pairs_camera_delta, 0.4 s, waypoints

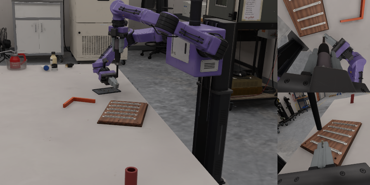R -124 -40 2062, 51 51 -69, -84 13 -52, 3. L -110 -226 1994, -4 95 29, -85 -19 50, 32. Base. Camera 667, 4 -96 -29

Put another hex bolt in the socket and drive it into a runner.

R: position x=+0 y=+0 z=+0 grip=+3 | L: position x=+1 y=+11 z=+4 grip=-10 | base forward=+0 left=+0 turn_left=+0.0
